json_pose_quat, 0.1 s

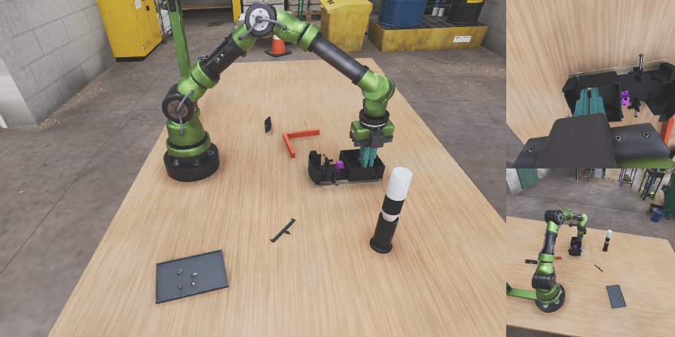R 513 -80 66, 6 8 -100, -99 -11 -7, 5. Camera 260 -793 579, -7 80 -60, 100 5 -5
{"arm": {"position": [0.513, -0.080, 0.066], "rotation": [0.048, -0.746, 0.664, 0.003], "gripper": 0.005}}

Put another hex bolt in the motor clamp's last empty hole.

{"arm": {"position": [0.514, -0.079, 0.059], "rotation": [0.049, -0.746, 0.664, 0.002], "gripper": 0.000}}
